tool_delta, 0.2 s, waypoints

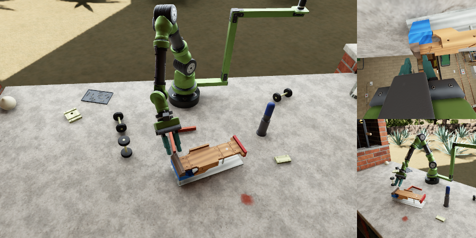R -12 804 616, 27 66 -70, 92 3 38, 32. Camera 1685, 0 71 70, 100 -1 0

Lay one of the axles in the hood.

R493492491501507474500
